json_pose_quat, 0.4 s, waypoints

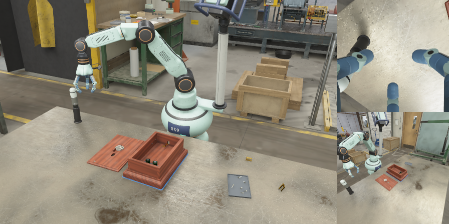R 277 -473 239, 6 4 -100, 87 48 7, 61, tips 0 -39 147, 33 19 147, -33 19 147. Base. Camera 1561 565 907, -82 -34 -45, -39 92 2
{"arm": {"position": [0.277, -0.473, 0.239], "rotation": [0.017, 0.508, 0.860, 0.033], "gripper": 0.061, "thumb": [0.000, -0.039, 0.147], "index": [0.033, 0.019, 0.147], "middle": [-0.033, 0.019, 0.147]}, "base": [0.000, 0.000, 0.000]}

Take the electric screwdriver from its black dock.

{"arm": {"position": [0.267, -0.578, 0.264], "rotation": [-0.004, 0.500, 0.866, 0.003], "gripper": 0.062, "index": [0.034, 0.020, 0.147], "middle": [-0.034, 0.020, 0.147]}}
